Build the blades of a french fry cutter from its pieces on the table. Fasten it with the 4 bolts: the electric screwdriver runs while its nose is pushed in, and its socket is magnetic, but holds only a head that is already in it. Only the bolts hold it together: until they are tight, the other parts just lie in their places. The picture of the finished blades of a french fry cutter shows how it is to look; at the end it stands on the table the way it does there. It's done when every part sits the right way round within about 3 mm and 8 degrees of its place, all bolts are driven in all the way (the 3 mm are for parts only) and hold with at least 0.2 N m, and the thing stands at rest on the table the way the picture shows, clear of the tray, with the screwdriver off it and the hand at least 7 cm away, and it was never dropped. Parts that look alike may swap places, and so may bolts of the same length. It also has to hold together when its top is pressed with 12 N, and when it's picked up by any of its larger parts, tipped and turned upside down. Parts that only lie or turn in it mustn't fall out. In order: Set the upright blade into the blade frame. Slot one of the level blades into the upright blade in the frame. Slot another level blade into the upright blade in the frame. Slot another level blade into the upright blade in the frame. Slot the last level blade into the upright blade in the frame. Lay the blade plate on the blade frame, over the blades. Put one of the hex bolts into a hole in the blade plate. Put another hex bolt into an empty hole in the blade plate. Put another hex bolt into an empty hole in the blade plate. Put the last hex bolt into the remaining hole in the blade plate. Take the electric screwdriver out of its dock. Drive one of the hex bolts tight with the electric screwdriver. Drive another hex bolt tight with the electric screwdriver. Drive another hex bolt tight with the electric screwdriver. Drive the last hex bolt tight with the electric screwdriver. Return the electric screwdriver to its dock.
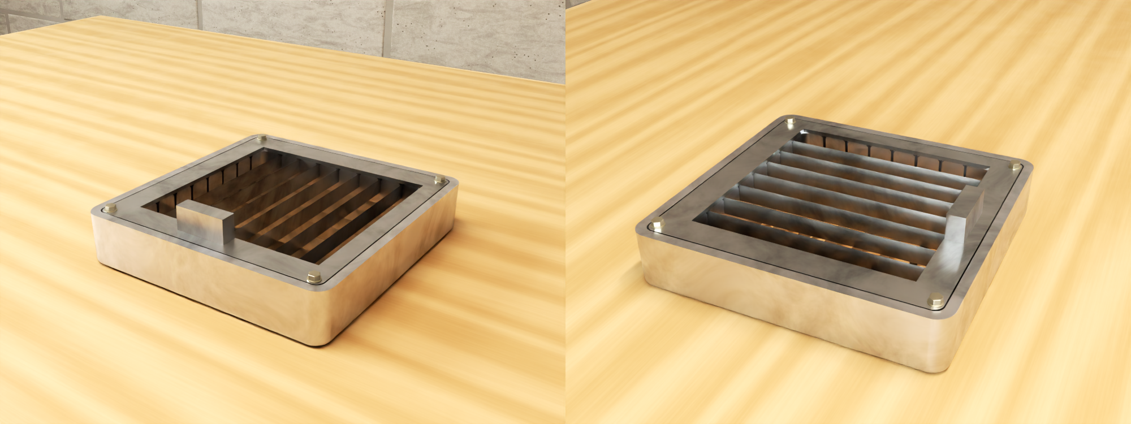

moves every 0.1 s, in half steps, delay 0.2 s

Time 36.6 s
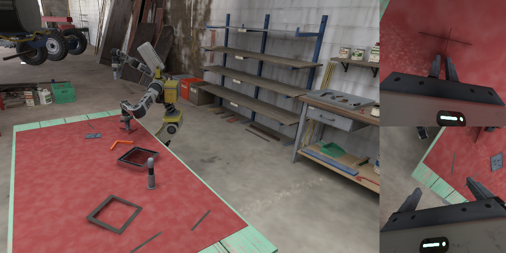C525 R346633790500600500495500400110e372610850 L378725722508600496456500410012e414662665

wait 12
L500498500
L498486500
L498470498
L492452499503500506500
L486440501506500511500
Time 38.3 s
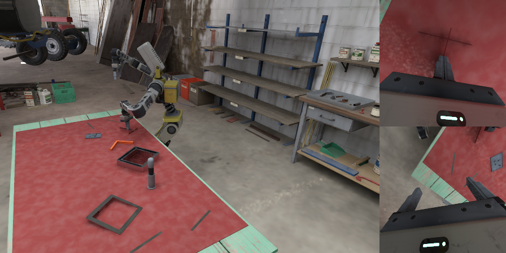C525 R346633790500600500495500400110e372610850 L378724722508600496456500410000e414662665

L486444499506500511500
L489460498503500508500
L492478499503500504500
hold
hold
